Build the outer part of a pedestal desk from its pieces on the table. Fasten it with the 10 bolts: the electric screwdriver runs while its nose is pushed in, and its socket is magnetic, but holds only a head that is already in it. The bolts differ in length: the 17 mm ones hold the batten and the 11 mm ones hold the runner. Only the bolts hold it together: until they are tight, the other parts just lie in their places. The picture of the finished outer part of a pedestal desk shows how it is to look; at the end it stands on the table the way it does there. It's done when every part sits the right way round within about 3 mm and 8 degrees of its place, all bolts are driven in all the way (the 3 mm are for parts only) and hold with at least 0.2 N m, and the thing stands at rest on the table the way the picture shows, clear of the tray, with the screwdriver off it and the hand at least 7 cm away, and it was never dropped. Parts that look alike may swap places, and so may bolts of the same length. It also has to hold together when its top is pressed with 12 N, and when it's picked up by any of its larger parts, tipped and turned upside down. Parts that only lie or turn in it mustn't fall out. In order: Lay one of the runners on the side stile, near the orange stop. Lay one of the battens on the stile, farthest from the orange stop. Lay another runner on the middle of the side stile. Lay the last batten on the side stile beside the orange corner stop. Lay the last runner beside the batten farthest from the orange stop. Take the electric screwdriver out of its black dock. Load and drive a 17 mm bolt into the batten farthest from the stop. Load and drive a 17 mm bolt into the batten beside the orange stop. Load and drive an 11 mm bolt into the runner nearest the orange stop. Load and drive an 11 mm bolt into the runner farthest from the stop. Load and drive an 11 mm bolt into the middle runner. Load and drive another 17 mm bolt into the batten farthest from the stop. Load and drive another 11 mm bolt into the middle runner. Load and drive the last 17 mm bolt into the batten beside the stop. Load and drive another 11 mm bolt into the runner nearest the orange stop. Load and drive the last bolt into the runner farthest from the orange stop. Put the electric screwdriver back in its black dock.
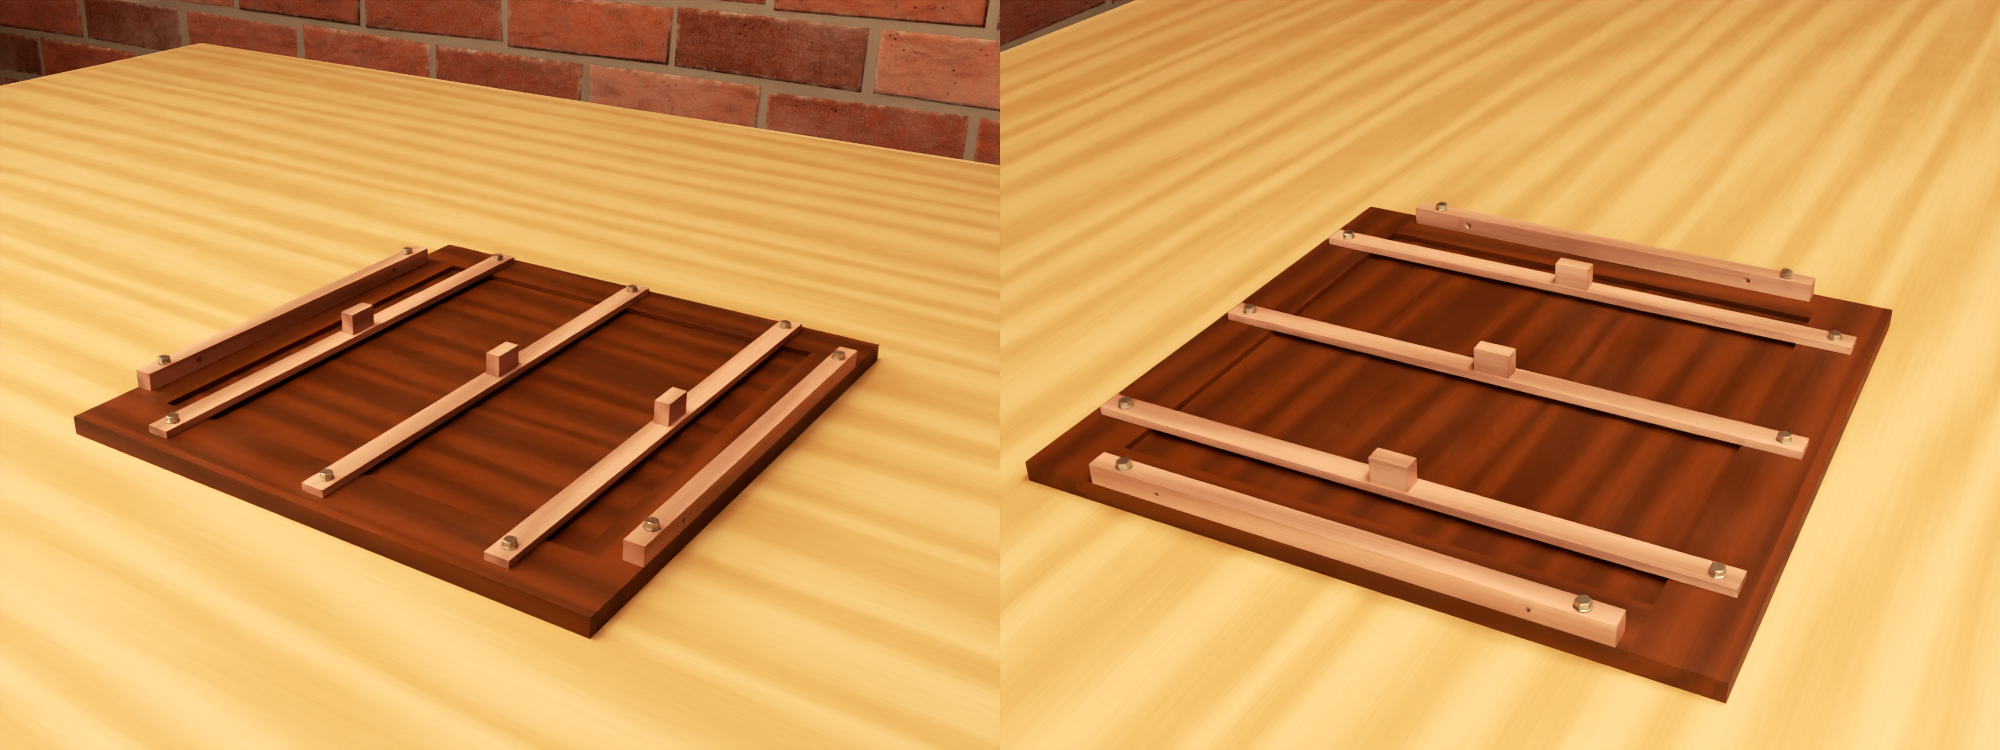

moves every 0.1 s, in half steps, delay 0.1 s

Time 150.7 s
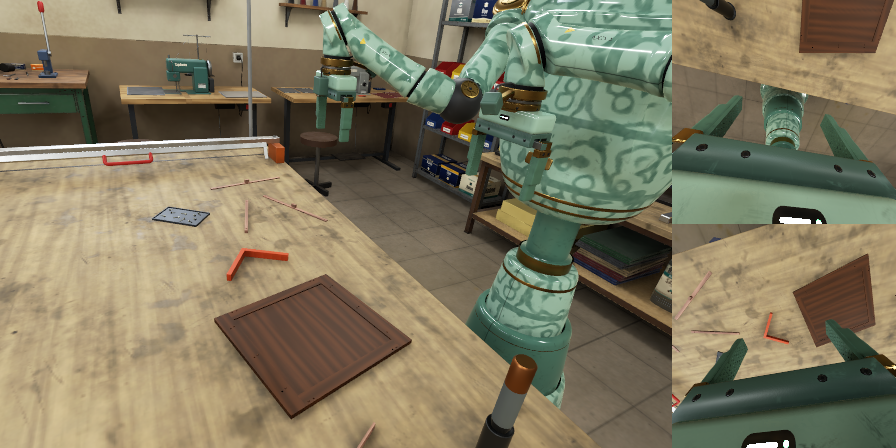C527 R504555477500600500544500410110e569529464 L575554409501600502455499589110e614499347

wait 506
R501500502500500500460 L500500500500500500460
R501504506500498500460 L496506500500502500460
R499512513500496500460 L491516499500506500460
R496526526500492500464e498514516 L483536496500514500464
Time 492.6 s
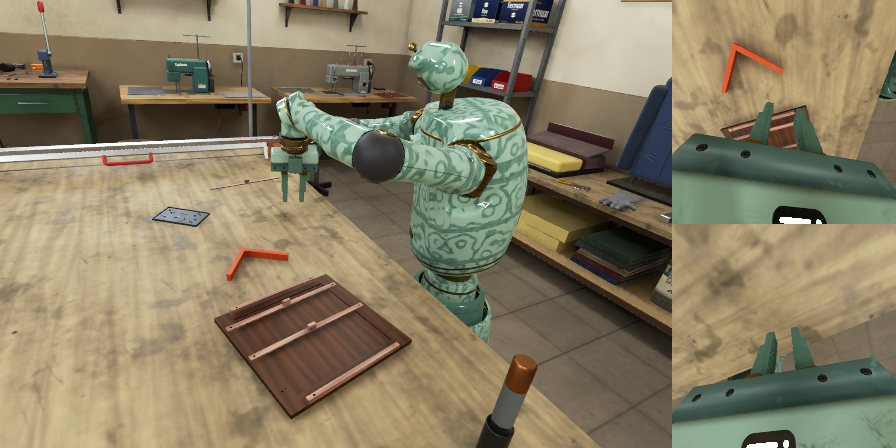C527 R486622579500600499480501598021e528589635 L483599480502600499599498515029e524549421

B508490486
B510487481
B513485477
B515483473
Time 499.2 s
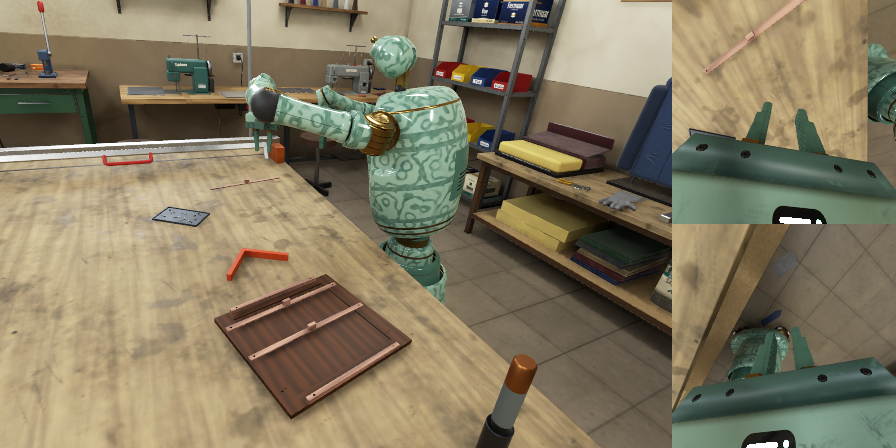C527 R497622682500600500526500597021e560589713 L444607602502600498600498493033e459551529

L451556560501446502500
L451556558501448502500
L454556554503448501500
L462556549503452503500
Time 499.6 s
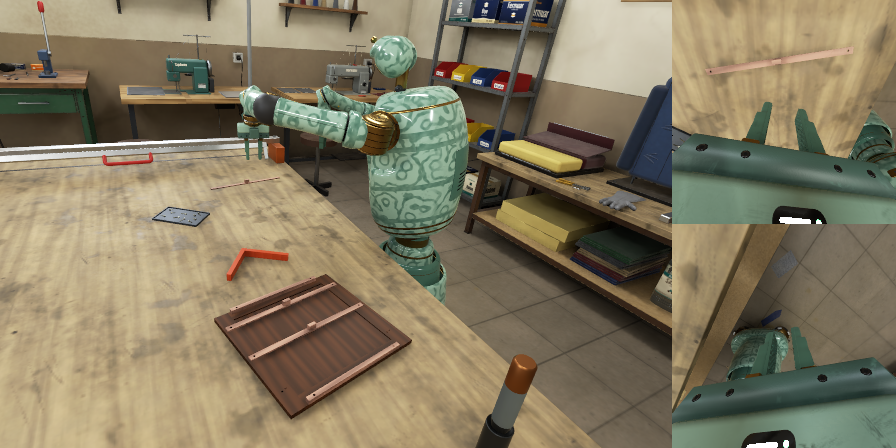C527 R497622682500600500526500597021e560589713 L434619615503600499595497532033e458557545

L469550539502460504500
L478544529501468502500
L484538520501478502500
L491530510501488502500
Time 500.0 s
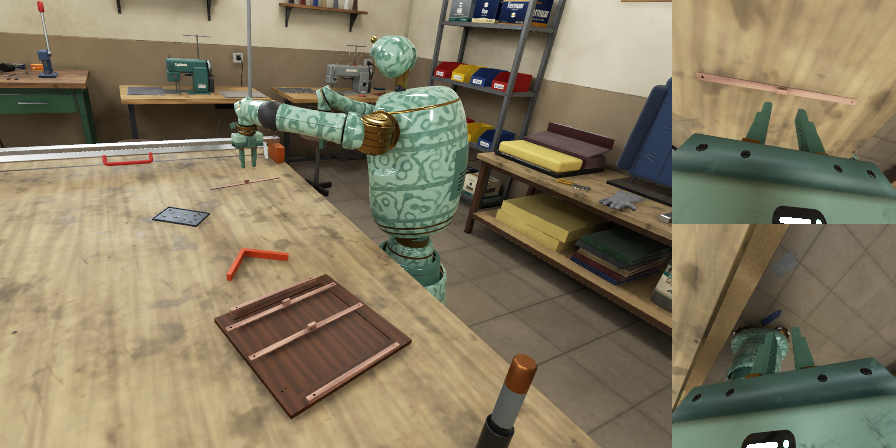C527 R497622682500600500526500597021e560589713 L427630622503600499582498557033e460564558

L497522503
L500514500
hold
hold
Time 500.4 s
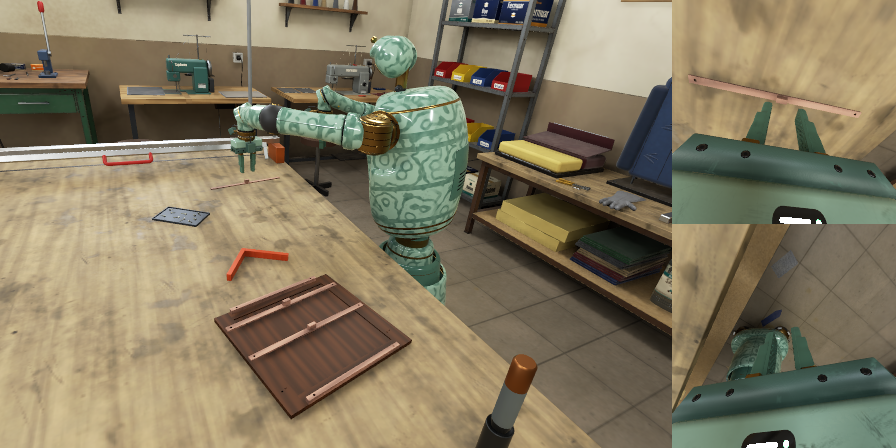C527 R497622682500600500526500597021e560589713 L426635623502600500580498560033e460568560

hold
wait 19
L499504498
L497512497
L495522498
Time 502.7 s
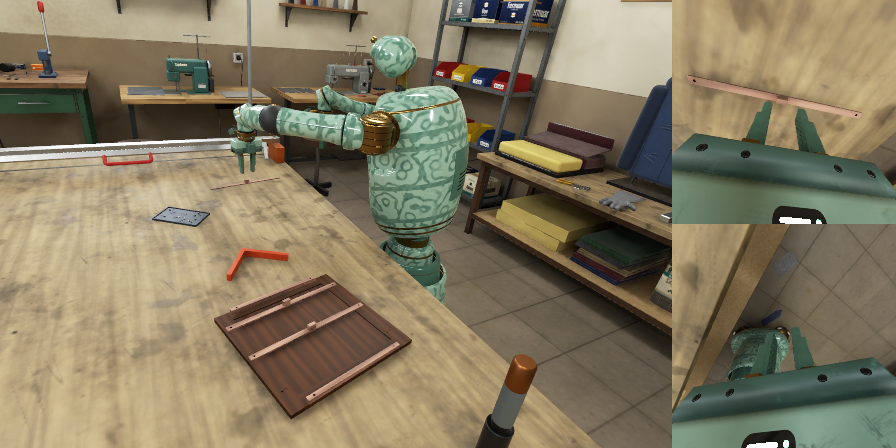C527 R497622682500600500526500597021e560589713 L426635623502600500580498560033e460568560

L495532498
L497532499
L501528497
L500520496
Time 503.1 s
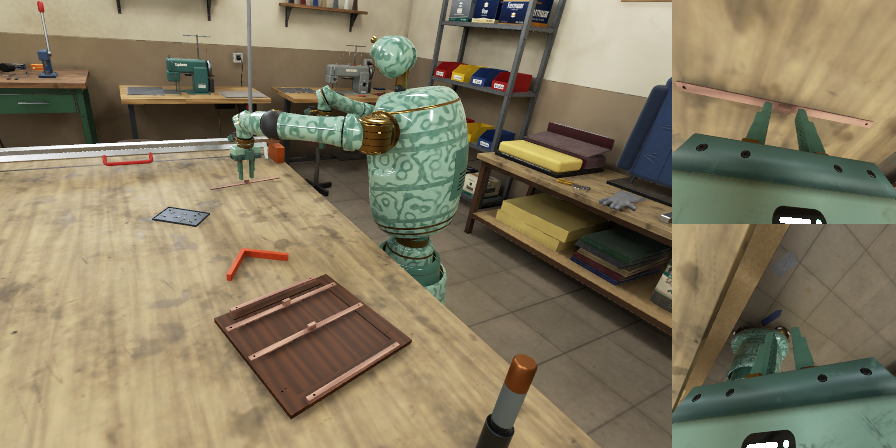C527 R497622682500600500526500597021e560589713 L425642623502600500580498560033e461572561

L498512496
L499504498
hold
hold
hold
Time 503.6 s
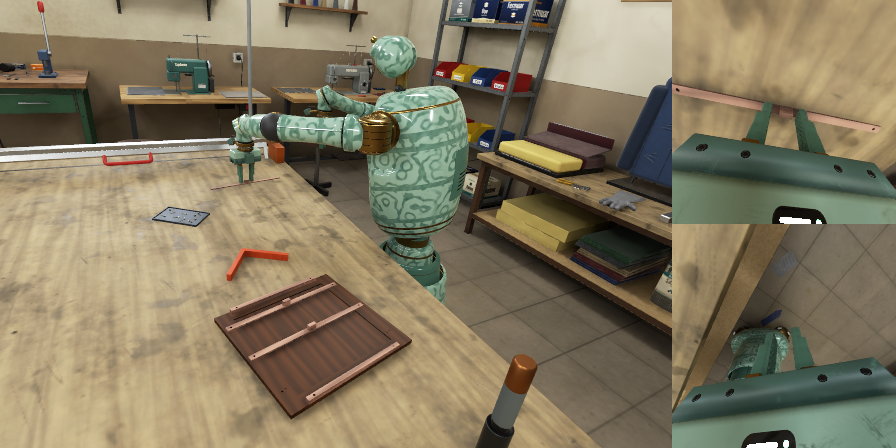C527 R497622682500600500526500597021e560589713 L425645622502600500580498560033e461574561

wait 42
R500496496498500501500 L500498500501500502466
R500494485496500500500
R499488468488498498500
R495480448479496496500
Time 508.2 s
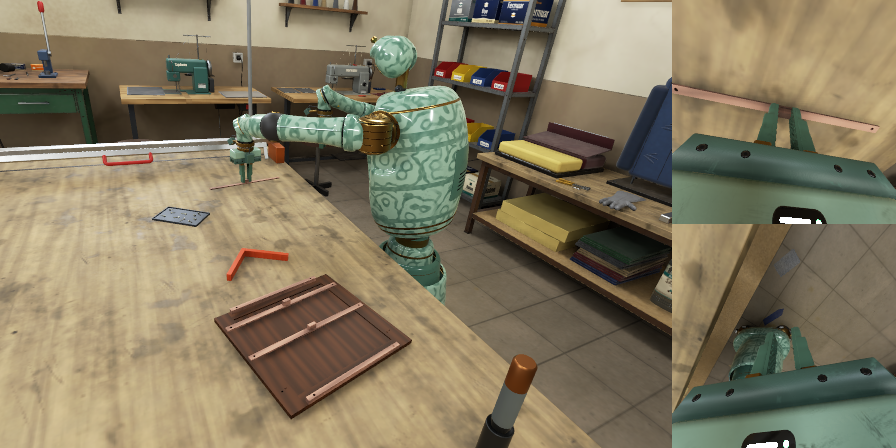C527 R497621680500600497526503597021e560589713 L425645622501600500580499560017e461574561

R492474430472496495500 L502494499
R492474414465496495500 L501484497
R489472403461494495500 L501468497504500498500
R486472400459494496500 L502450495511502495500e491470473
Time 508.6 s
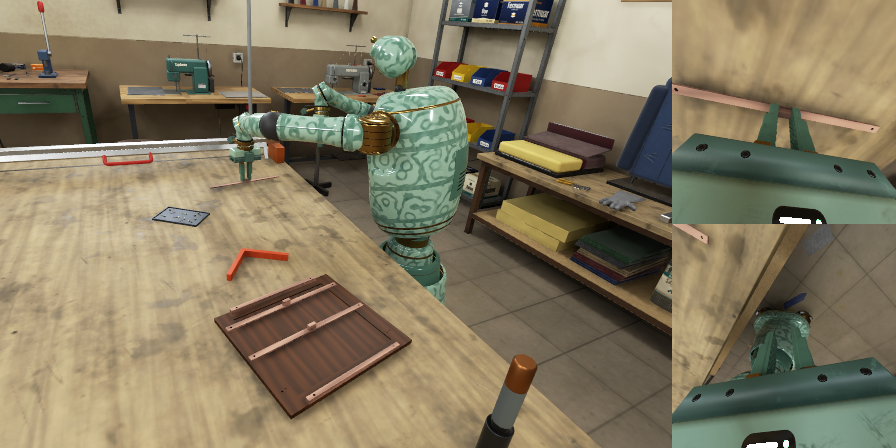C527 R495616663504597475523524594021e554588710 L425642622501600501580499560016e461573560

R486470400459496496500e464532465 L508434488522508491500
R489470403460496498500 L519422479541514485500
R492472410464496498500 L525420468555518481500
R495472422469496498500 L528420458559518481500
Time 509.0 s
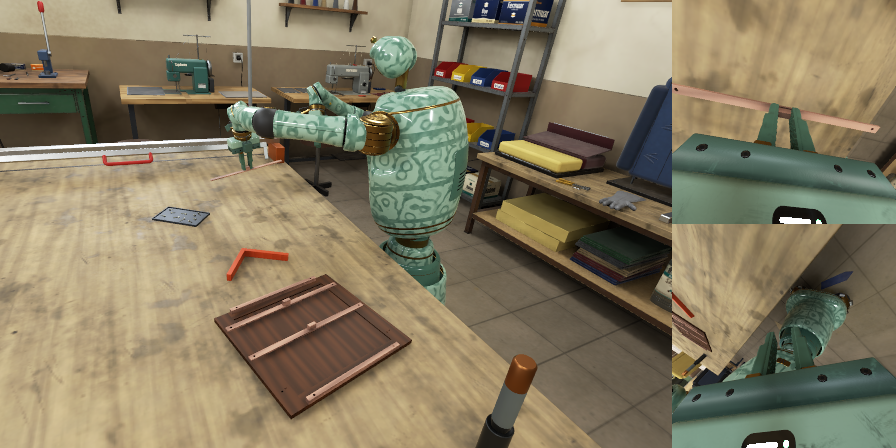C527 R492610642509585447521550584021e547594703 L427628619510597523583479551016e457567546

R497476436473496498500 L531430454556516483500
R497482451478498499500 L528442460548514486500
R496488465482500499500 L525456466539512490500
R497492477489500500500 L519464468532508493500
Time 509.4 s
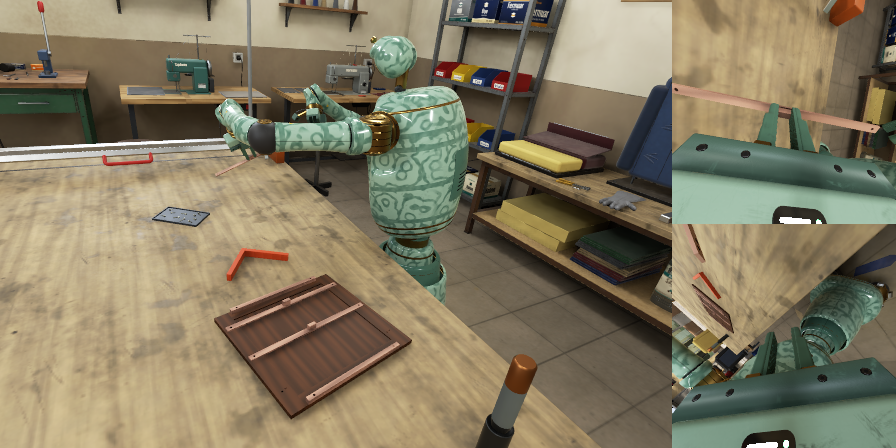C527 R491605629511573433520564574021e542598697 L433614610523580556585455529016e459571519

R499496487494500501500 L513472475525506494500
R499498494 L508482483516504496500
L506492493508502499500
L504496498
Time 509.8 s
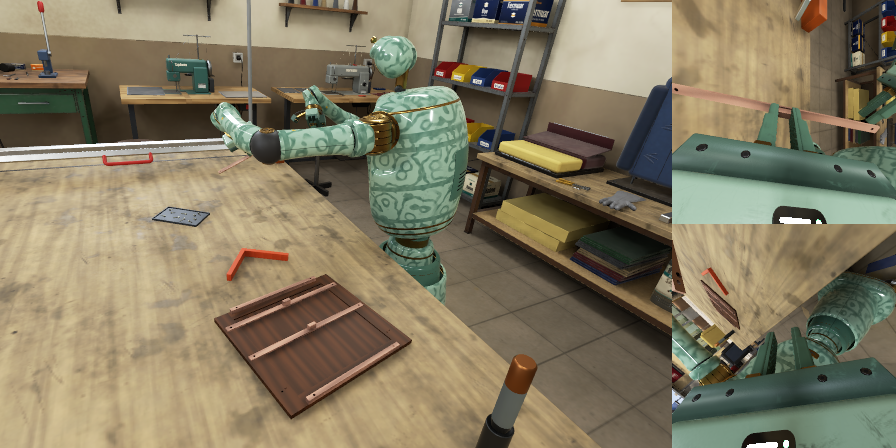C527 R491604627512570430520568571021e542600695 L436608605528569567584449518016e463574509

L501498497502500499500
hold
hold
hold
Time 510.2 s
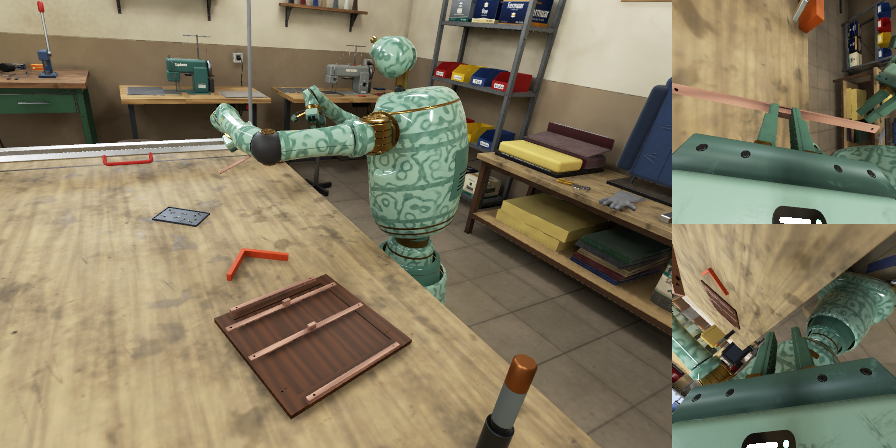C527 R491604627511570430520568571021e542600695 L436608604528568567584448517016e463575508

hold
R502498499
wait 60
L502498495499498498500
L505500485497496497500
L506502469492490492500
L513504449488484488500e518484460
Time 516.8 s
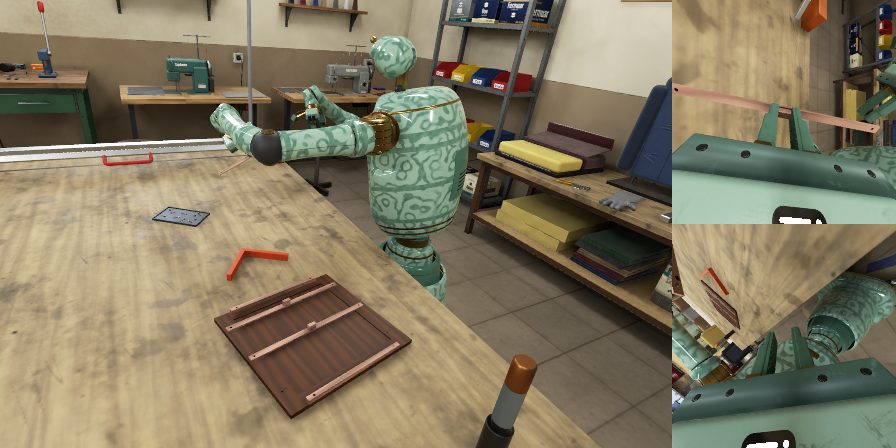C527 R491604627511570430520568571021e542600695 L436609602528569567582447520016e463574507

L517506428486478482500
L518508410482474477500
L519508403479470476500
L521508402479468476500
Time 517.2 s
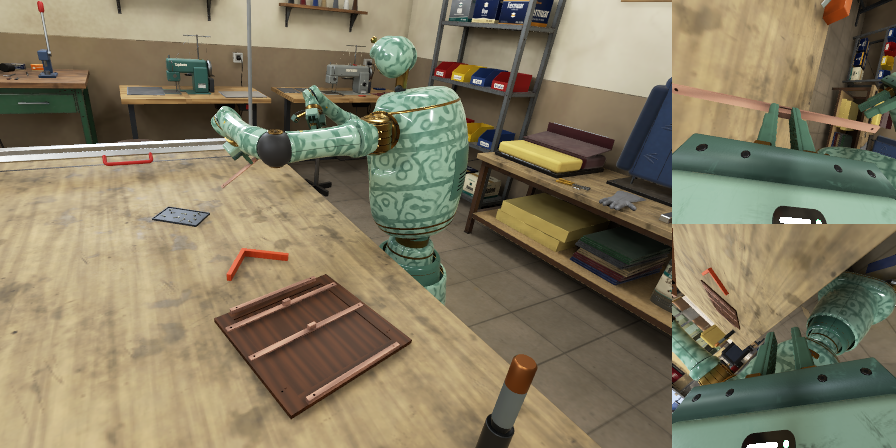C527 R491604627511570430520568571021e542600695 L439610586526573563568440541016e469571496

L522508404479468476500
L520508404479468476500
L521510402480468478500
L522510399480468478500
